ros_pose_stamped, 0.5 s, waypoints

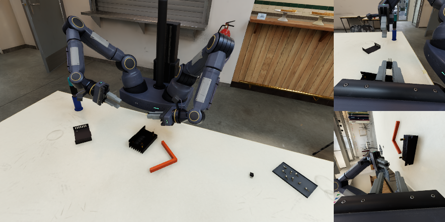R 431 -44 932, 1 94 -34, 0 -34 -94, 28. L 411 121 895, -1 -96 -27, -99 4 -10, 13. Base. Camera 1065 396 1420, -78 -24 -57, -33 94 6
right_pose: {position: {x: 0.4307, y: -0.0439, z: 0.9319}, orientation: {x: -0.819, y: 0.003, z: -0.001, w: 0.574}}
right_gripper: {position: 0.0281}
left_pose: {position: {x: 0.4114, y: 0.1205, z: 0.8950}, orientation: {x: 0.530, y: -0.594, z: 0.449, w: 0.406}}
left_gripper: {position: 0.0134}
base: {forward: 0.0000, left: 0.0000, turn_left: 0.000}

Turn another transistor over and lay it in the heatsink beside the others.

right_pose: {position: {x: 0.4309, y: -0.0441, z: 0.9318}, orientation: {x: -0.819, y: 0.003, z: -0.001, w: 0.574}}
left_pose: {position: {x: 0.4297, y: 0.0192, z: 0.9079}, orientation: {x: 0.490, y: -0.492, z: 0.512, w: 0.505}}
left_gripper: {position: 0.0084}
